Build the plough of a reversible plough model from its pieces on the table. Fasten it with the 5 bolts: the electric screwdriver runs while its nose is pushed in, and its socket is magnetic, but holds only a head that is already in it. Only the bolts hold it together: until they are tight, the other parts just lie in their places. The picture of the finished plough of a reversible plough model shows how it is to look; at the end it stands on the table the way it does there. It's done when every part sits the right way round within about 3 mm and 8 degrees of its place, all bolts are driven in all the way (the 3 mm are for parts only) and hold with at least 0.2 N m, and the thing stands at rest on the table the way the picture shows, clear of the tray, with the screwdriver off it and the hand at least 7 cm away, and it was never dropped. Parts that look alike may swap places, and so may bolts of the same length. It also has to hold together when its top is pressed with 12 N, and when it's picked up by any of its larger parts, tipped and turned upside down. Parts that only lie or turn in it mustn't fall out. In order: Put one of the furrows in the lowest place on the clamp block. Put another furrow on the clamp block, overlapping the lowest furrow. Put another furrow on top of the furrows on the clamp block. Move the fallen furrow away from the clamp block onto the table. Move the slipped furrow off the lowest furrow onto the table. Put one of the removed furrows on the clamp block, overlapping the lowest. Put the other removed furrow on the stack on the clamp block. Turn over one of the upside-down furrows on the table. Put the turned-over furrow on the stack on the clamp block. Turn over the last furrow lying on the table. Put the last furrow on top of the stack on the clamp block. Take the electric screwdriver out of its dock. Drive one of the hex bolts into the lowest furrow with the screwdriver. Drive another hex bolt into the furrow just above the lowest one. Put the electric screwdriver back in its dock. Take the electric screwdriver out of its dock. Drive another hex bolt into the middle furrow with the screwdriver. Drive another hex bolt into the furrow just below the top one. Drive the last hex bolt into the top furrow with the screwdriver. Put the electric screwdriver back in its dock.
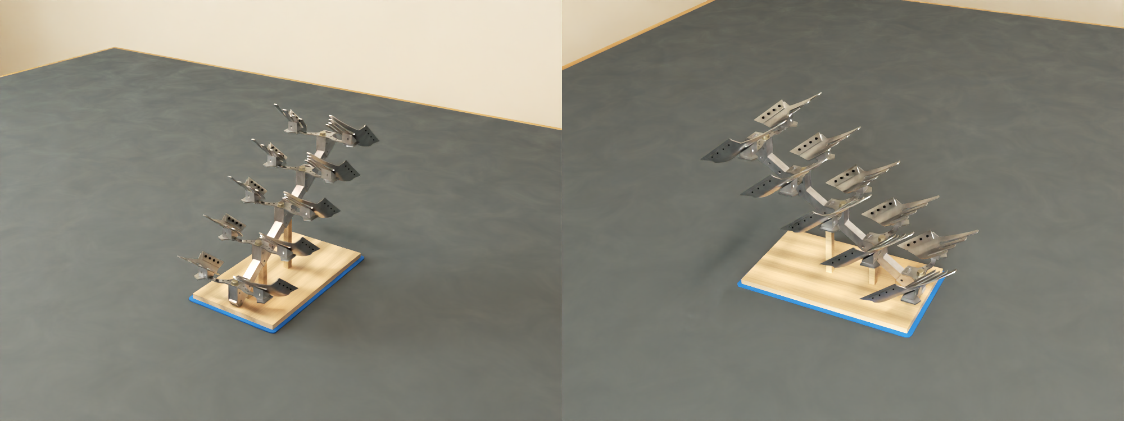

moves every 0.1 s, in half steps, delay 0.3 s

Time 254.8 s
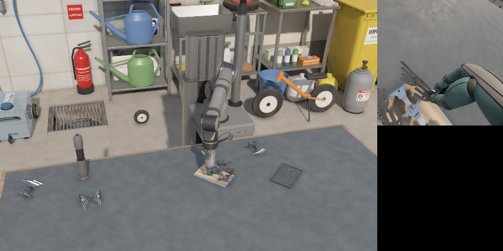C531 R530754582525591533469540414000t513533604i518543605m504545605e544676663

R500500500498502499500
R500500500497502497500
R501500502494504493500
R499500502496504493500i499494498
R501500502496504493500
R502500499496502495500
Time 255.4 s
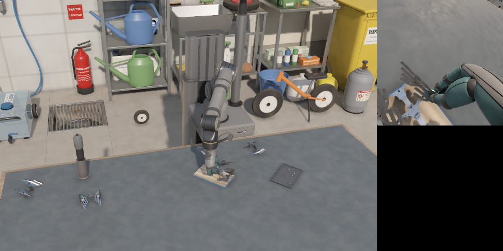C531 R530754582526591532469539414000t513533604i518543605m504545605e544675663

R502500499496502495500i499493497
hold
R502500499497500497500
R502500499497500497500
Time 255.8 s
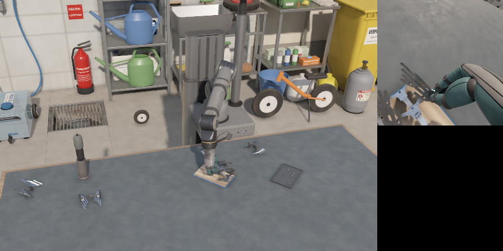C531 R531754582530591530469538413000t514533604i518544606m504545605e543675664

R500500500496500495500
R500500500496500493500
R498500501496500493500
R498500501495500491500
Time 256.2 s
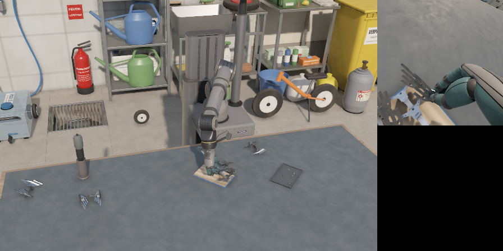C531 R531754582532591528469538413000t513533604i518544605m504545605e542674664

R498500501495500491500
R498502501496500493500
hold
hold
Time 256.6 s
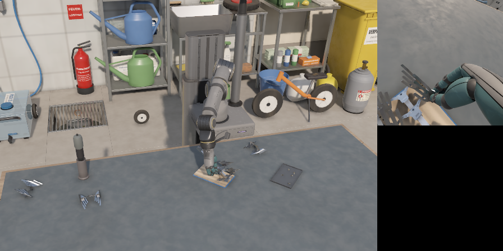C531 R531754581535590526471537412000t513533604i518544605m504545605e541674664

hold
hold
hold
hold
